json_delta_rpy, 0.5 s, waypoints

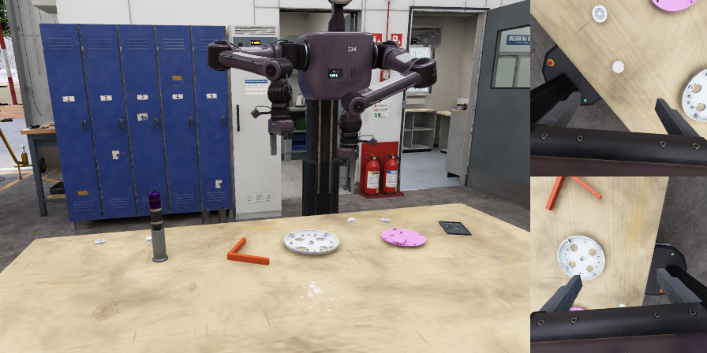R 401 -333 1044, 0 0 -100, -98 -18 0, 110. L 349 -57 929, 0 0 -100, 77 -64 0, 110. Base. Camera 1613 -619 1273, -95 18 -24, 19 98 -2

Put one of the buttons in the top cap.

{"right": {"position": {"x": -0.2, "y": -0.2, "z": -114.5}}, "left": {"position": {"x": -0.4, "y": 0.1, "z": -114.8}, "rotation": {"roll": 0.4, "pitch": -0.3, "yaw": -0.1}}}
